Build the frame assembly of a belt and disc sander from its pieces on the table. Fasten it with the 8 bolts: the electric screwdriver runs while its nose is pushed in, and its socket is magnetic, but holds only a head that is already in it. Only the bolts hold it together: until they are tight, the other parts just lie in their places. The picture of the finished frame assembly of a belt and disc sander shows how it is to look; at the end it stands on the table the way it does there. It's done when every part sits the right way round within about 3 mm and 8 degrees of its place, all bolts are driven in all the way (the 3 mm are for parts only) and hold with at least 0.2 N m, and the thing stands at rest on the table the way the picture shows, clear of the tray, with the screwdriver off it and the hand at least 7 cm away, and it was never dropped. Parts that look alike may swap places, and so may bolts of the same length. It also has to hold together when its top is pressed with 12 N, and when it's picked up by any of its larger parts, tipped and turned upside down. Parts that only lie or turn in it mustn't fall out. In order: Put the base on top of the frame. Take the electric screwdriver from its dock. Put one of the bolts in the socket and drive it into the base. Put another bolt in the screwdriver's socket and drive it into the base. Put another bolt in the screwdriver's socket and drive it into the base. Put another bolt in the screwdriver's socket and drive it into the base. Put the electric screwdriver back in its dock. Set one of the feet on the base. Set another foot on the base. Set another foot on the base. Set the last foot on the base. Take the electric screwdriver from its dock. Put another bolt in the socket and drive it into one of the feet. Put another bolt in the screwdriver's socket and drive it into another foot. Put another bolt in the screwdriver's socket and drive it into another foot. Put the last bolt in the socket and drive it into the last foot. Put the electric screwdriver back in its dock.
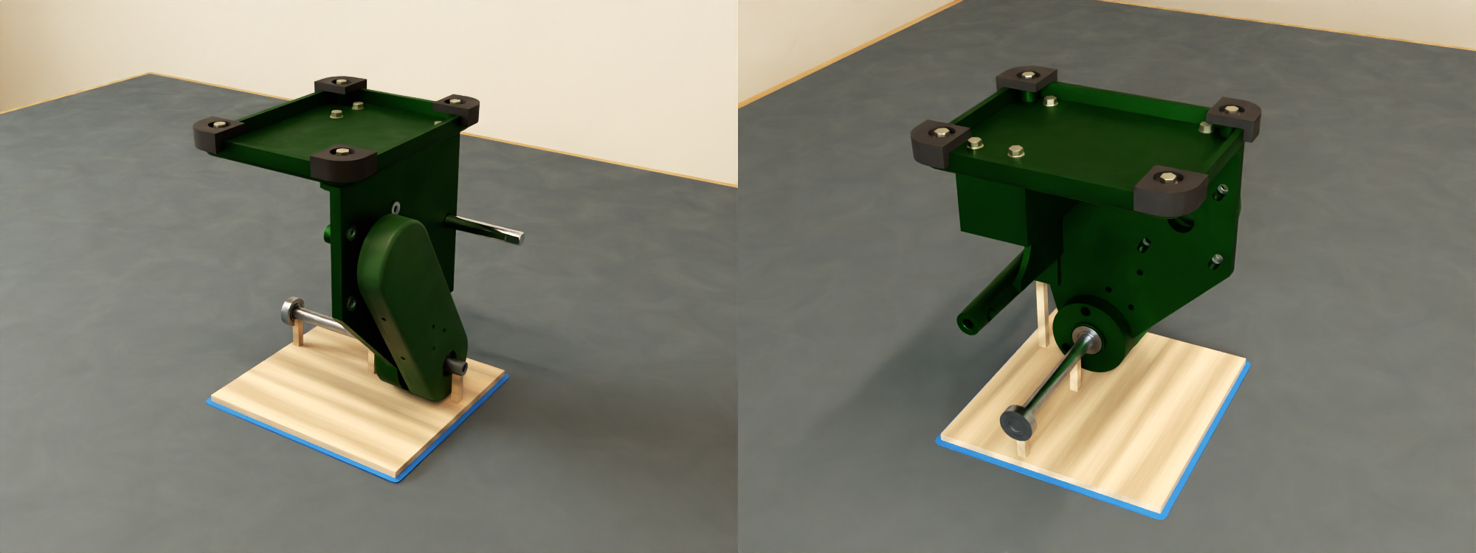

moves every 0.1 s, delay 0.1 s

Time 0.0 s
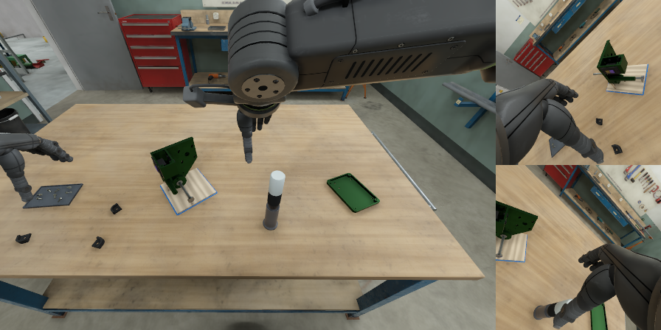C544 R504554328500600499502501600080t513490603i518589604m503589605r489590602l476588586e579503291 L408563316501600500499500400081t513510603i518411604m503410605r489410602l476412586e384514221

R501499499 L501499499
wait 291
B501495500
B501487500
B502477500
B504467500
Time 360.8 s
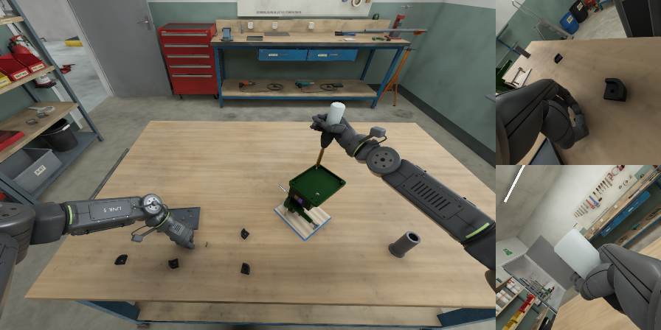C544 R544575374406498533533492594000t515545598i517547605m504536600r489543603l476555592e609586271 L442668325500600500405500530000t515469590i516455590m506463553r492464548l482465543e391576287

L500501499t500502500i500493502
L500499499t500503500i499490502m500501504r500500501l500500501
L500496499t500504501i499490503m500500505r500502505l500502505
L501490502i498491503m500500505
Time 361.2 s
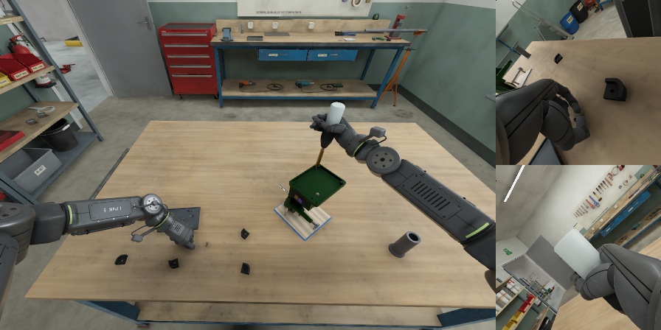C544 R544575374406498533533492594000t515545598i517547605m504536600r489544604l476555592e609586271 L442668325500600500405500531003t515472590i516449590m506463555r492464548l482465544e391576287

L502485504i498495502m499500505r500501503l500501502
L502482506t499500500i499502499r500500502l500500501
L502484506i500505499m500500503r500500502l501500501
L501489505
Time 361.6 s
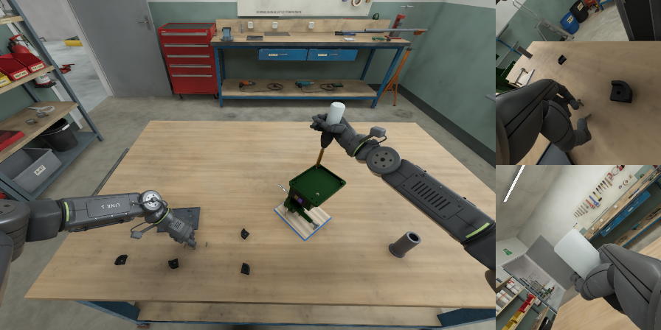C544 R544575374406498533533492594000t515545598i517547605m504536600r489544604l476555592e609586270 L443664326500600500405500530009t515474591i514442593m505463561r492466552l482467547e390574287

Lm500500501r500500502l500500501
Ll500500502
hold
hold
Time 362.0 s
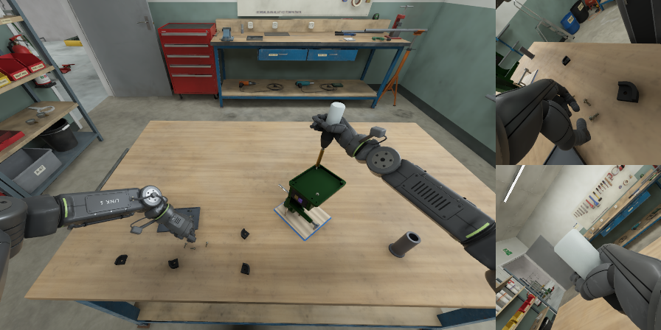C544 R544575374406498533533492594000t515545598i517547605m504536600r489544604l476555592e609586270 L443661327500600500405500530006t514474590i515447592m505464562r492466555l482467550e390572287

hold
Rl499500500
hold
hold
Rl501499500
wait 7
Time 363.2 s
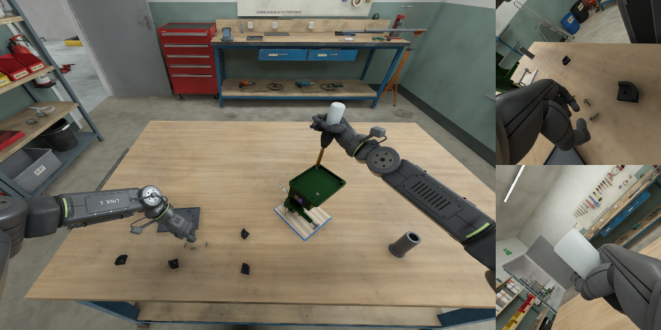C544 R544575374406498533533492594000t515545598i517547605m504536600r489544604l476555592e609586270 L443661327500600500405500530006t514474590i515447592m505464562r492466555l482467550e391572287

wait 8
R499499498500500499500
hold
R498499498501500499500
hold
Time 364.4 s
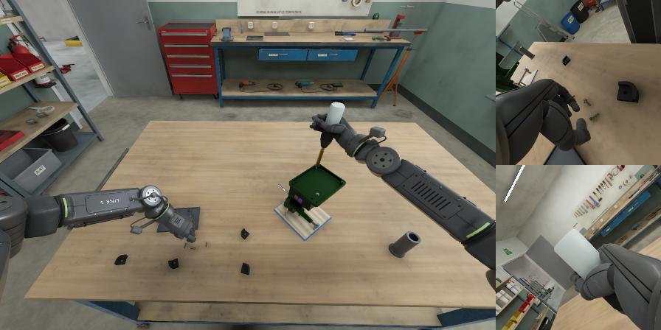C544 R544575374406498533533492594000t515545598i517547605m504536600r489544604l476555592e610585270 L443661327500600500405500530006t514474590i515447592m505464562r492466555l482467550e391572287

hold
hold
R500499499500500499500
hold
Rt508528477
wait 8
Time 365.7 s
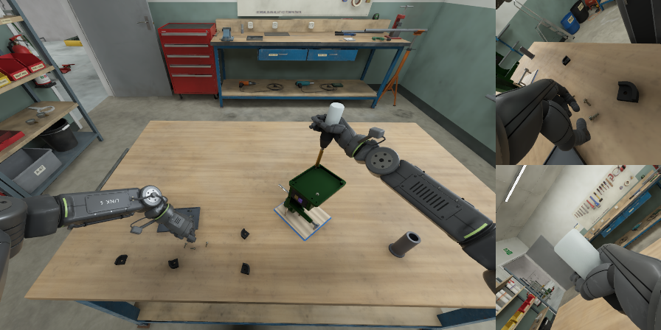C544 R544575374406498533533491594000t515545598i517547605m504536600r489544604l476555592e609586270 L443661327500600500405500530006t514474590i515447592m505464562r492466555l482467550e391572287

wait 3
R499499498500500499500
hold
R499500499
hold
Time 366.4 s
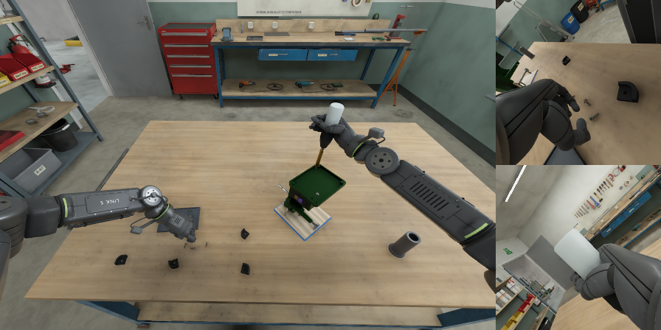C544 R544575374406498533533491594000t515545598i517547605m504536600r489544604l476555592e609586270 L443661327500600500405500530006t514474590i515447592m505464562r492466555l482467550e391572287

R500501499
R500501498
hold
R500501498
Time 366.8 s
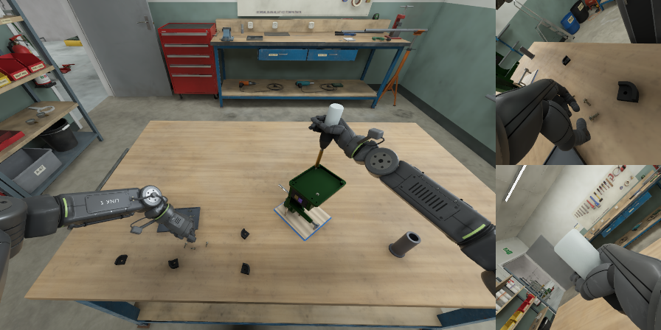C544 R544576374406499533533491594000t515545598i517547605m504536600r489544604l476555592e609587270 L443661327500600500405500530006t514474590i515447592m505464562r492466555l482467550e391572287

R500500499
hold
hold
hold
hold
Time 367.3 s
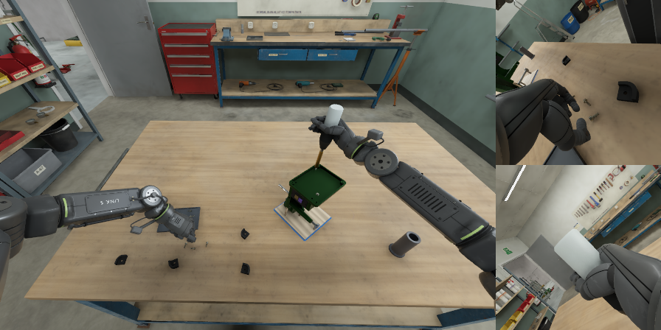C544 R544576374406499533533491594000t515545598i517547605m504536600r489544604l476555592e608588270 L443661327500600500405500530006t514474590i515447592m505464562r492466555l482467550e391572287

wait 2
R499499498l501500500
R497499499
R496500499
R496500499
R498501499
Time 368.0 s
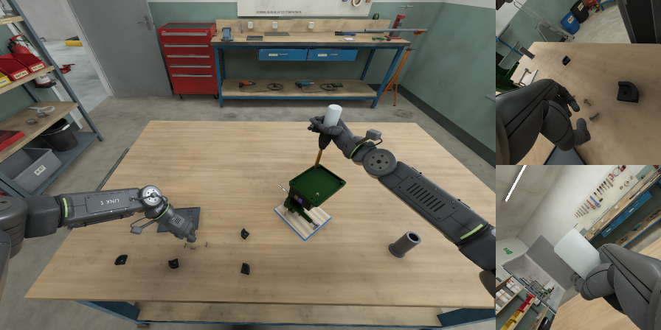C544 R543577374406499533533491594000t515545598i517547605m504536600r489544604l476555592e608587271 L443661327500600500405500530006t514474590i515447592m505464562r492466555l482467550e390572287

R499501498
R499502498
hold
hold
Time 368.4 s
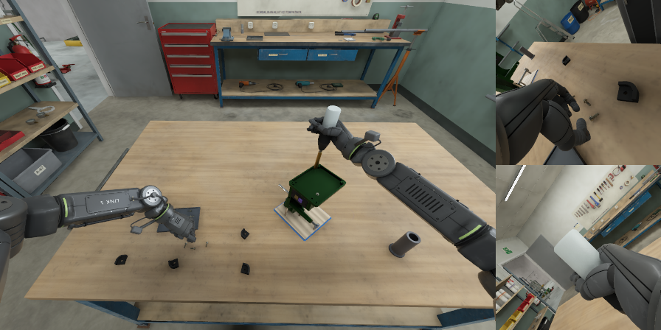C544 R543578374406499533533491594000t514545598i517547605m504536600r489544604l476555592e608588271 L443661327500600500405500530006t514474590i515447592m505464562r492466555l482467550e390572287

hold
hold
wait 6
R500500499l499500500
hold
